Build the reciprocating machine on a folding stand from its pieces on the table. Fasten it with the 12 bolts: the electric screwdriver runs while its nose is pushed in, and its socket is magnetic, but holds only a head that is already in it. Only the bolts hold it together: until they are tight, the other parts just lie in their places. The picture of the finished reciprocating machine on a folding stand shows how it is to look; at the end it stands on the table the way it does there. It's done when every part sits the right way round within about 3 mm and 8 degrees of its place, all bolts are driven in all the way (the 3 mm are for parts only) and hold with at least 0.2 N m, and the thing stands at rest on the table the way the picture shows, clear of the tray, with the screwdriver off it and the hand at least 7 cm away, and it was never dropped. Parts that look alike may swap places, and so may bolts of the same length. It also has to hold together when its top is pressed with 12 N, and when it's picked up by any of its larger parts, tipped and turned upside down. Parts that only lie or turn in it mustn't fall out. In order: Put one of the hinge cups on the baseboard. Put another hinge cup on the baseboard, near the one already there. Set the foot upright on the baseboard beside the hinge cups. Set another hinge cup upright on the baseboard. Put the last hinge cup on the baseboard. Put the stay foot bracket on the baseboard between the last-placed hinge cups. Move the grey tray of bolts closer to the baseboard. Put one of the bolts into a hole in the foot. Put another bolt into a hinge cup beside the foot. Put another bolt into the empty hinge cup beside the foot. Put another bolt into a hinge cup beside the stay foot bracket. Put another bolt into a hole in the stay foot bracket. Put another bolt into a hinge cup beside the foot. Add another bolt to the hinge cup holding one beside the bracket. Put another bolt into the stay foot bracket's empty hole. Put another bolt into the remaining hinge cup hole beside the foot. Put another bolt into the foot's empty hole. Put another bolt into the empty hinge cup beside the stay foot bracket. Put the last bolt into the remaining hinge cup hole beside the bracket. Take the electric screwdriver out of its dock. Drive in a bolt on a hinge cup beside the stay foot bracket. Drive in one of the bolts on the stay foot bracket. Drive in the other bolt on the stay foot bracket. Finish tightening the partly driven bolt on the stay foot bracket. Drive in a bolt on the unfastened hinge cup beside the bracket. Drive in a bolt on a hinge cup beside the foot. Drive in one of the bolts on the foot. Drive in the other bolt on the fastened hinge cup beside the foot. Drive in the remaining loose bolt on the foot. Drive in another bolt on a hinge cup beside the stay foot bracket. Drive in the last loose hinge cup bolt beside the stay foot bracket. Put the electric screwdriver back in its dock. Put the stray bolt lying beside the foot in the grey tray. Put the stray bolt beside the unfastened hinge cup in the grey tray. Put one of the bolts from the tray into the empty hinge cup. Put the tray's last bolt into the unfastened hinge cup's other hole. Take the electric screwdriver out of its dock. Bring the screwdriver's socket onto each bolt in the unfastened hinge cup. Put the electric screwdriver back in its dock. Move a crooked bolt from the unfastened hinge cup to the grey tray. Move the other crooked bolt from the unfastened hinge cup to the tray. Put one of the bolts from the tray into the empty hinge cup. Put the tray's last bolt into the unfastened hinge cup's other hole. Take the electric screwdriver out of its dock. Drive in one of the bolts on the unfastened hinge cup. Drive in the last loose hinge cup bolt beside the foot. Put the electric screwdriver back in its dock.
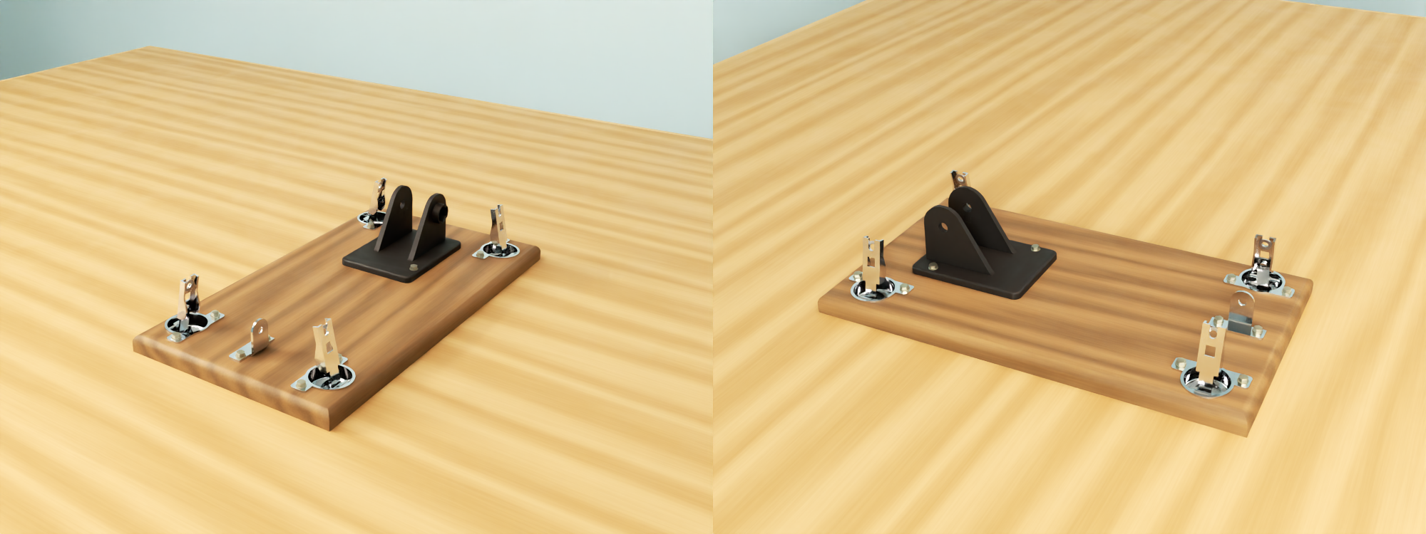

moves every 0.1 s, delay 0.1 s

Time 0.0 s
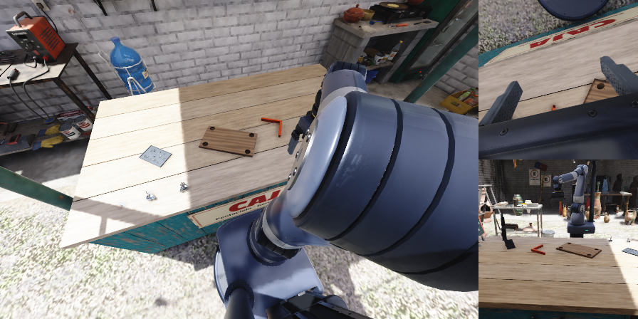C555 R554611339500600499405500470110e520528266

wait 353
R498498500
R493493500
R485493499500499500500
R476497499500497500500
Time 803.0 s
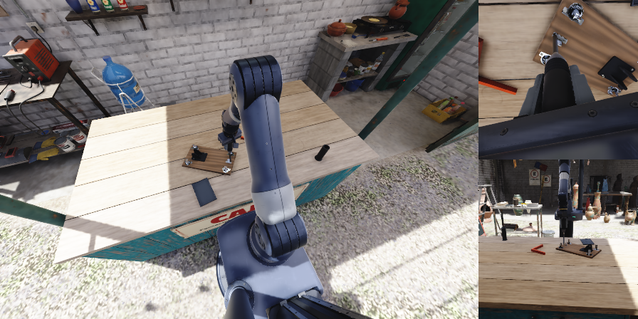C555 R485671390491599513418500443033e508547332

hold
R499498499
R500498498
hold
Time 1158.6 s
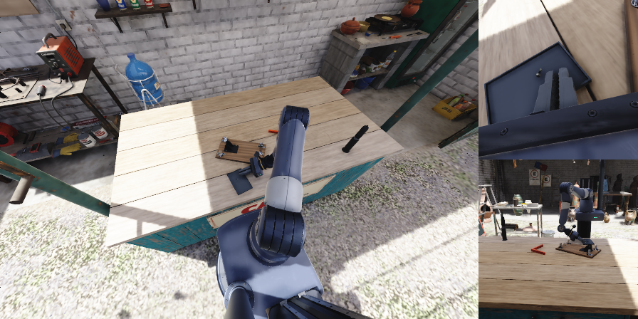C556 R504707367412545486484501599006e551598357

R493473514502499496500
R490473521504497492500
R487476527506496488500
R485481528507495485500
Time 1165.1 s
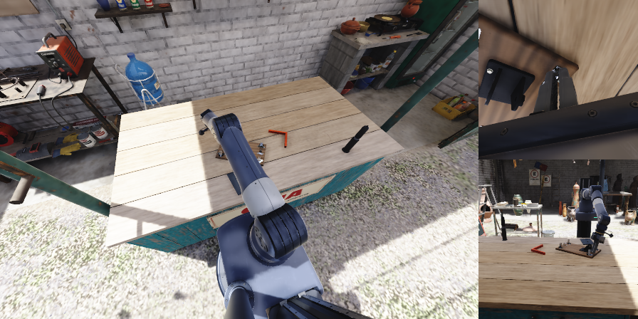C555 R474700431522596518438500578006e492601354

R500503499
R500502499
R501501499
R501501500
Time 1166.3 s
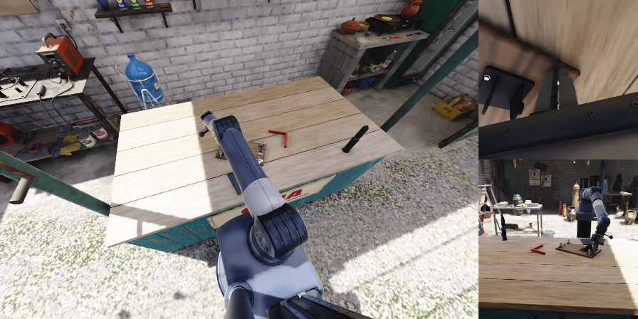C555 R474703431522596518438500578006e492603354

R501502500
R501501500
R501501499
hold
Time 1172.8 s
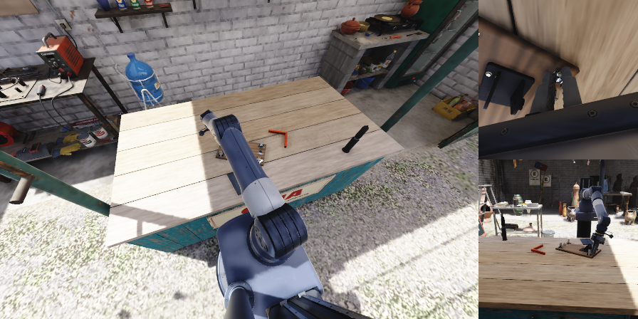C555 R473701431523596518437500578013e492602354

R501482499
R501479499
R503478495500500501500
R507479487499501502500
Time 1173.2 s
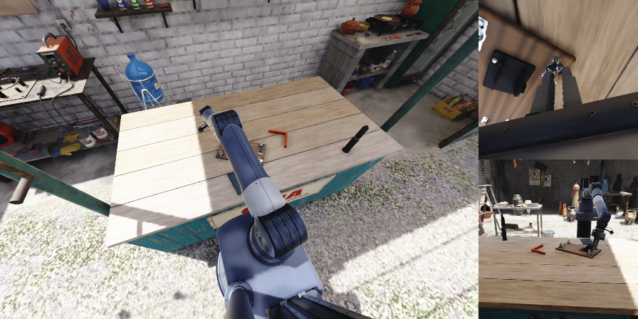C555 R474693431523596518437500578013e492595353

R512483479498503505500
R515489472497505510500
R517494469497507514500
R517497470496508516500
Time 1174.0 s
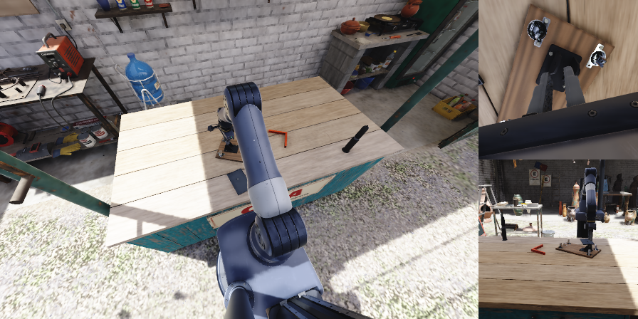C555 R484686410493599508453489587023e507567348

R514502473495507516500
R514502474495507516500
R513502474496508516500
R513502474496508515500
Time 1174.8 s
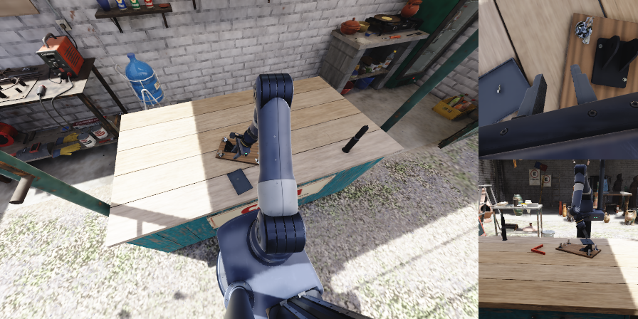C555 R496688388449586503481485597036e527562348

R512504474495508516500
R512505475495507515500
R511506475496507515500
R511507473496508516500
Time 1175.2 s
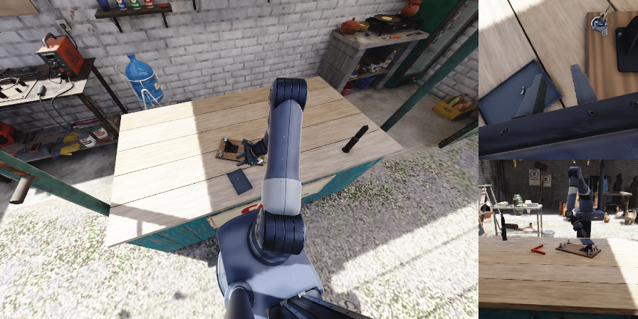C556 R500694376431572505496489599036e539570349

R510507473496508516500
R509507475496507514500
R507508478496505512500
R506508480497504510500
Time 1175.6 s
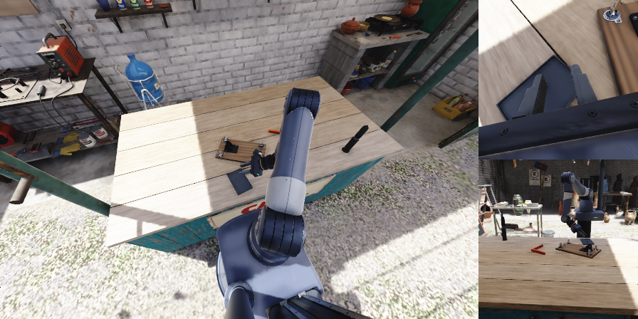C556 R505697365417555510509495599036e552581351

R503509483498504507500
R500509488499502504500
R498507493
R499503497
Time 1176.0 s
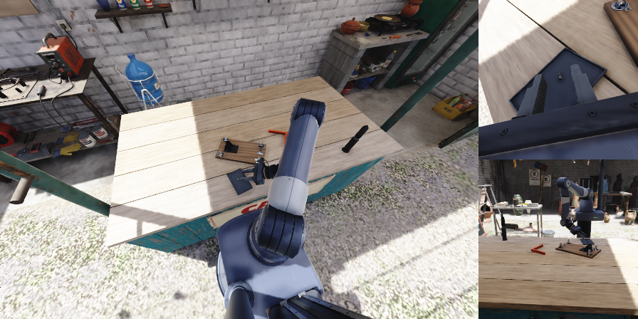C556 R507701358412545513515500599036e559590353

R499501498500500500500
R500500499
hold
hold
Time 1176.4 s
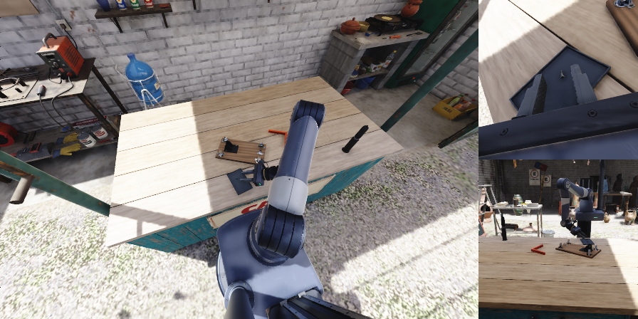C556 R506702357412545513515500599036e560591353

hold
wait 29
R498501500500500500477
R493504501
R489507501
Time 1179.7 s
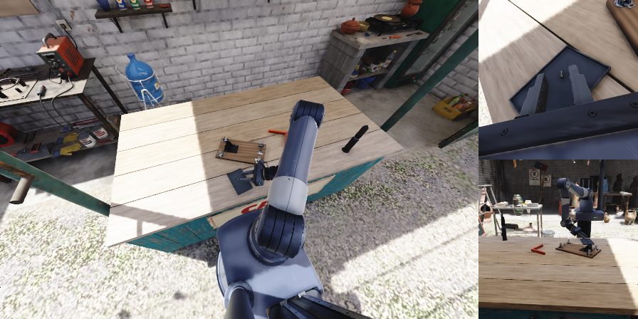C556 R506703357412545513515500599027e559591353

R490508501
R492507500
R494507501
R496506501
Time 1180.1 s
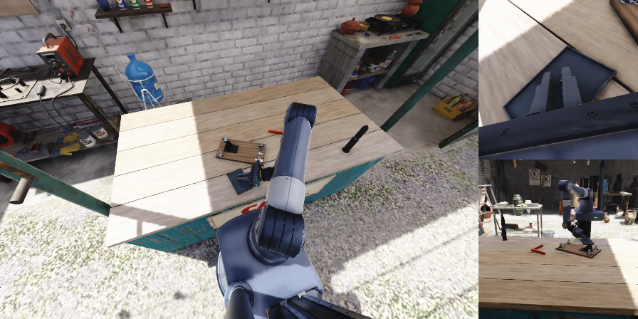C556 R501706358412545513515500599013e555595355

R497505500
R498505499
R499504499
R500503499
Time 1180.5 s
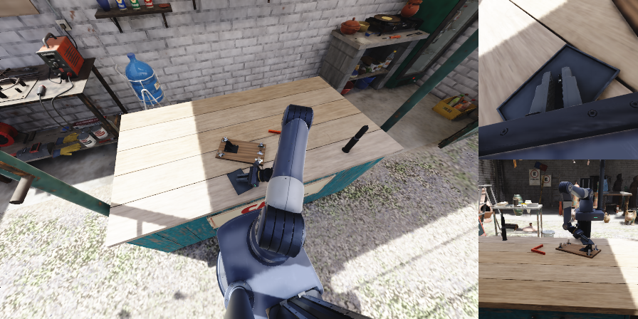C556 R500709358412545513515500599013e554598357

R500502500
R500501500
hold
R500501499500500500487
hold
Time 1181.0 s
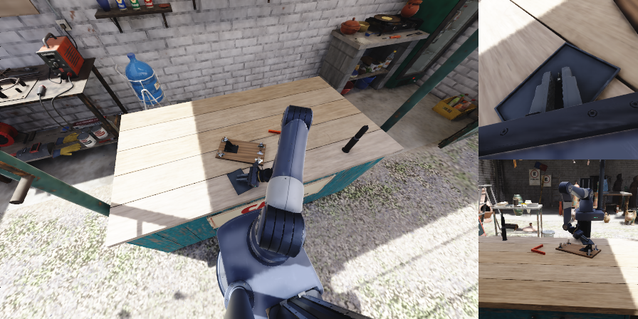C556 R500710358412545513515500599013e554599357

hold
hold
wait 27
R500500499
R500495499
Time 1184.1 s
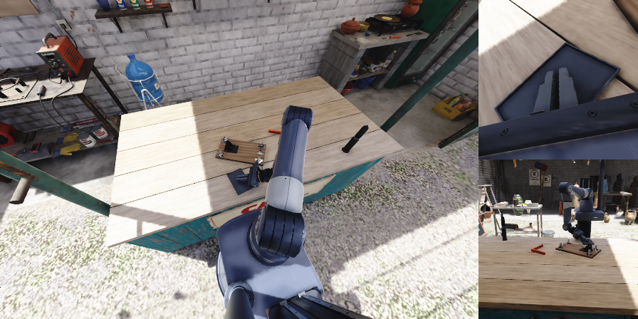C556 R500710358412545513515500599006e554599357

R500487500501500499500
R499478504503499499500
R498471507506497499500
R497471510509494498500
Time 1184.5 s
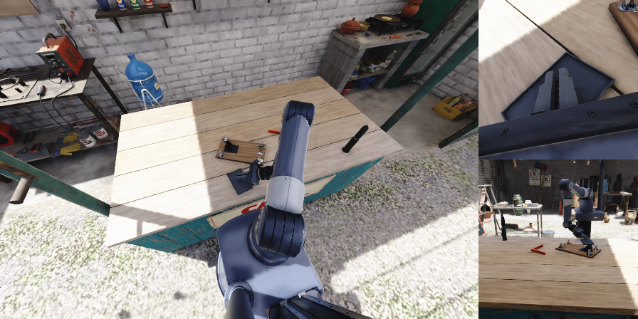C556 R500703359412546514514497599006e553593356

R497474513512492497500
R497479513514490497500
R497484512514489497500
R497487512514489497500
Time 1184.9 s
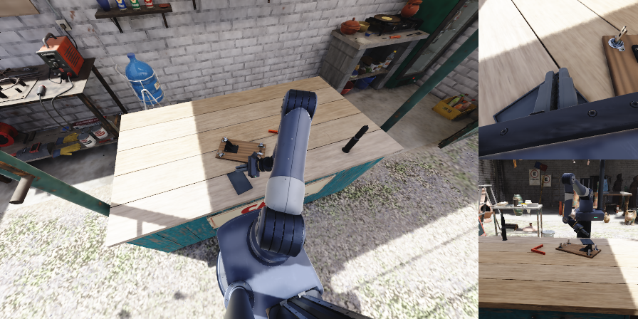C556 R499693365413547511501478598006e549581352

R497488512514488497500
R497489512514488496500
R497491512514489496500
R498492511513489497500
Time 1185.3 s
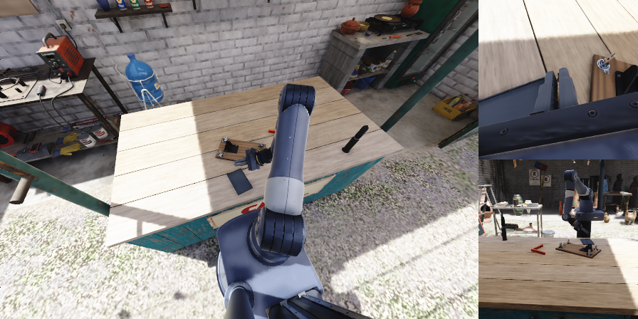C556 R497688370414550506482459589006e545576351

R498493511513488497500
R498494511513488496500
R497494511514488496500
R497494511514488497500
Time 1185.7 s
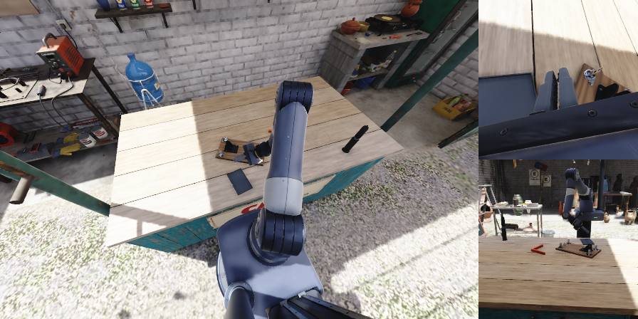C556 R496685375416554501464443574006e542573349

R498495510513488497500
R498495511513488496500
R498496511513488496500
R498496511512488496500
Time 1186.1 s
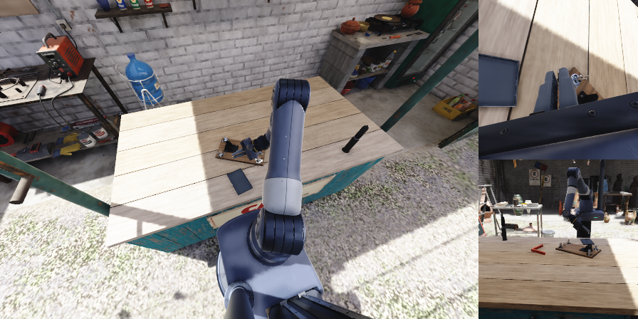C556 R495683380419559497449433553006e539571349

R498497510512488497500
R498497510513488497500
R498497511513487496500
R498497512512487496500
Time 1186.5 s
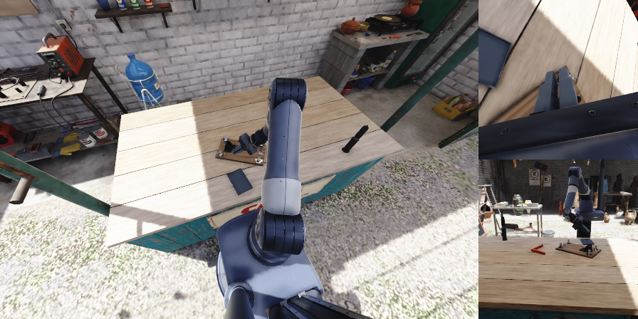C556 R494682385423564494438427529006e537570348

R498497511512487497500
R498498511512487497500
R499498511512487496500
R499498512512487496500
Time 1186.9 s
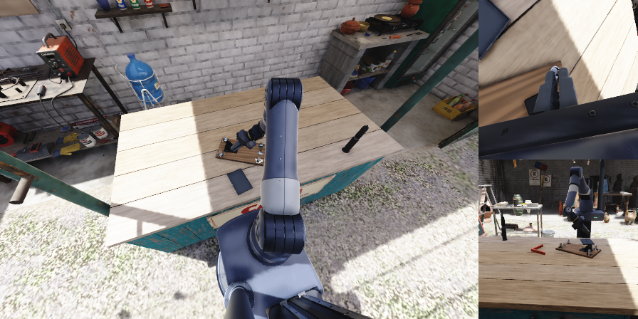C556 R493681390428569491431428502006e534570348

R498498512512487496500
R497499512512487496500
R498499512512486496500
R499499512511486496500
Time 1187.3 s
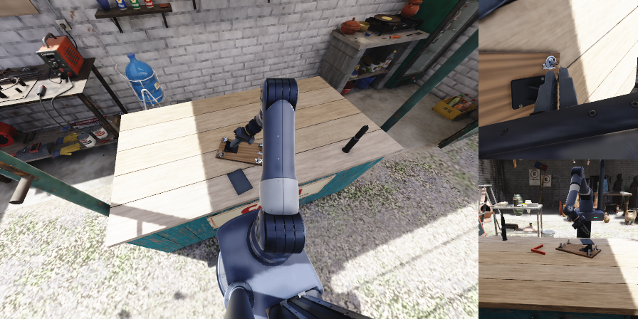C556 R492680395434575490429434476006e531570349

R498500512511486496500
R498500512511486496500
R498500513512486496500
R498500513511486496500
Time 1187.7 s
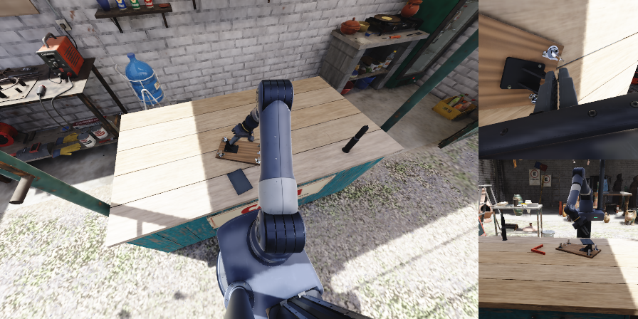C556 R491681401441580490433445450006e528571349

R498501512510486496500
R499501513511486496500
R498502512511486495500
R498502512510486495500
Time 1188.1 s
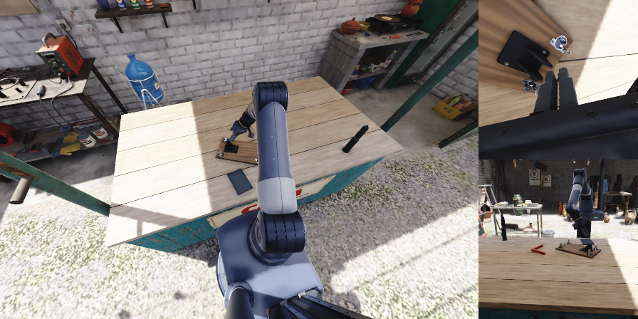C556 R490682407448585492444459429006e525573350

R498503513510486495500
R498503514510486496500
R497504514510485495500
R497505514509485495500
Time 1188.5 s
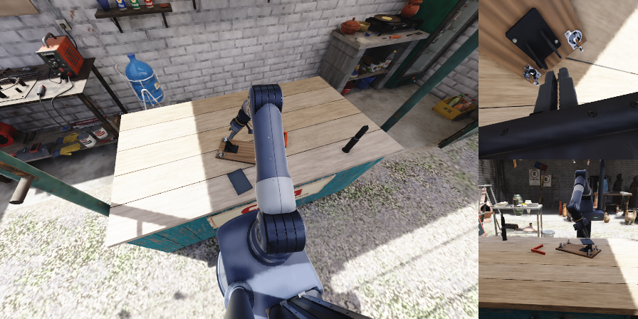C556 R489683413456590494459474413006e522576352

R497506514509485495500
R497508515509485495500
R497510515509485495500
R497513515508486495500
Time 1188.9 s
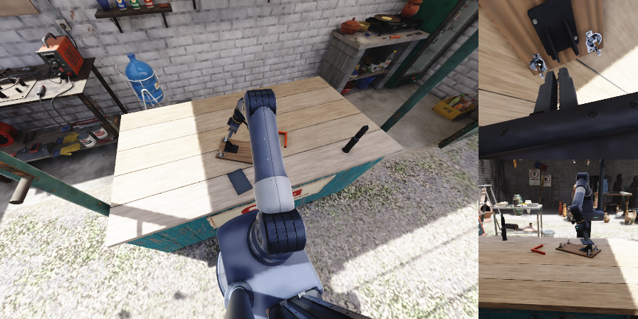C556 R487687420464593497479489403006e519581354

R497516516508487495500
R497520514506490496500
R498524511504494497500
R500522506502497499500
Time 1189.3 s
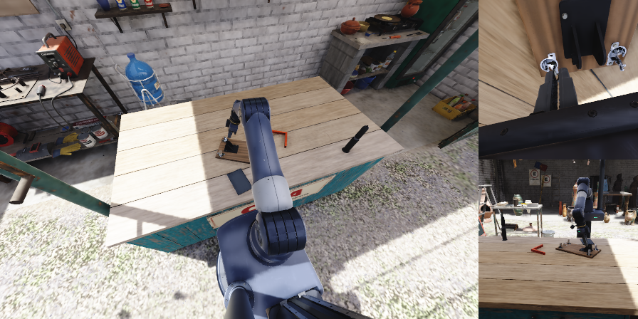C555 R486691428471596500496499400006e516587358

R500516502
R501508501500500500500
R501503500
hold
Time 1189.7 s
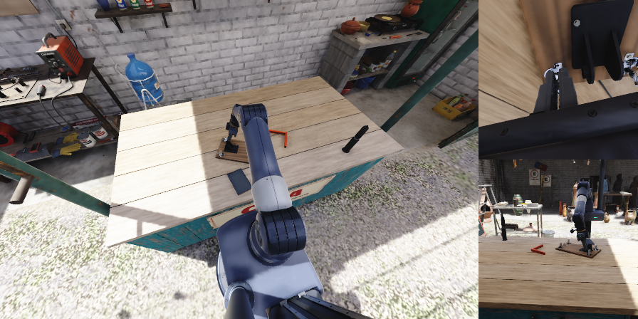C555 R486698430471596501498500400006e515594360

hold
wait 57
R500501499
R500503498
R500504498
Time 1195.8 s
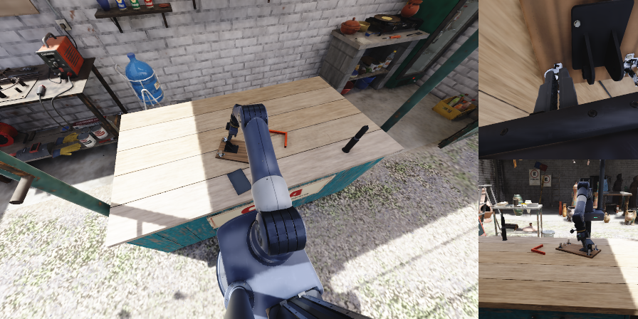C555 R486698429471596501498500400006e515594360

R500504499
R500504500
R501504500
R501504499
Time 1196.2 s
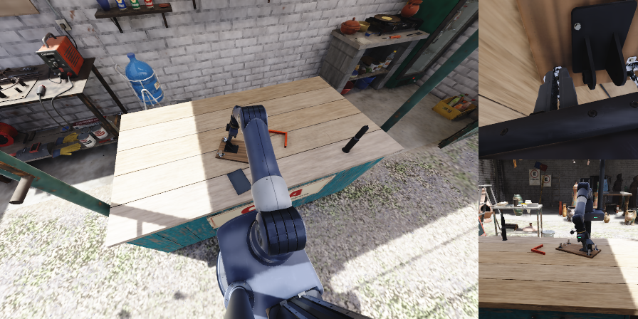C555 R486700429471596501498500400006e515596360

R501503499
R500502499
R500501500
R500501500
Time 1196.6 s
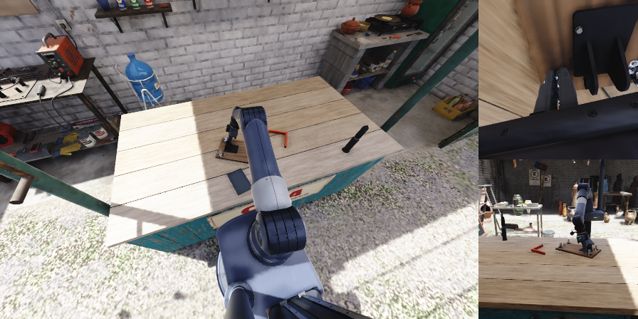C555 R486702429471596501498500400006e515597361

hold
hold
R500500499
R500501499
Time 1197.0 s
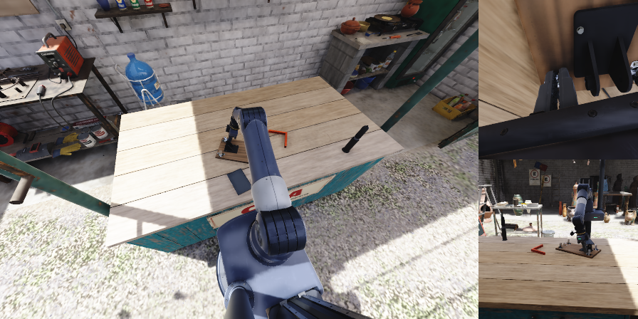C555 R486702429471596501498500400006e515598361

hold
R501501499
R501501499
R501501499
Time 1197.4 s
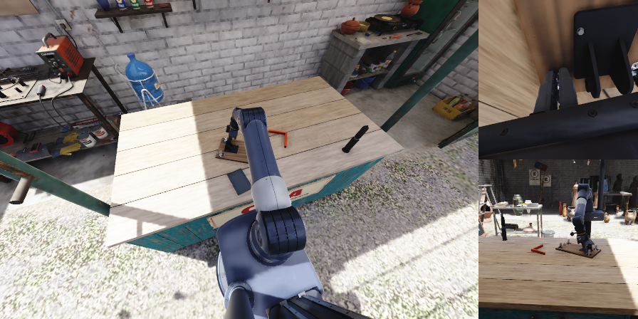C555 R486703429471596501498500400006e515598361

R500501500
R500501500
R500501499
R501501499
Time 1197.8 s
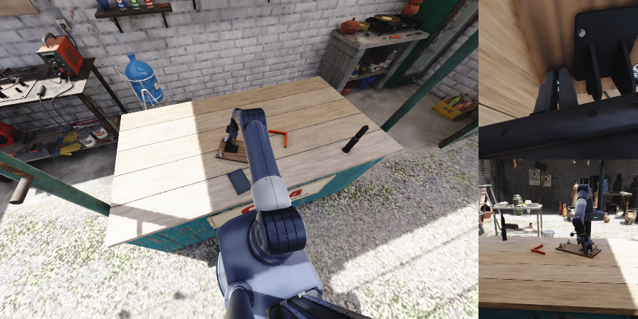C555 R486704429471596501498500400006e515599361

R501501499
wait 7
R501502498
hold
R502502498
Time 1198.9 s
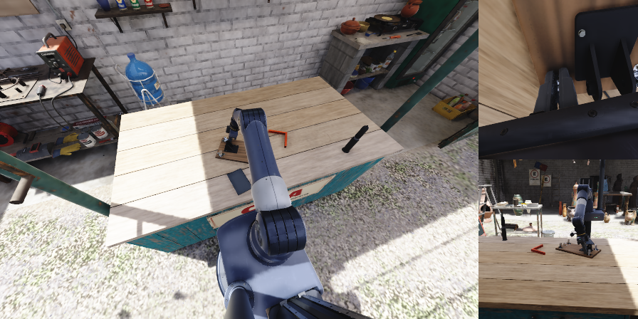C555 R486704430471596501498500400006e515599361

R502502499
R502502500
R501502500
R500501500
hold
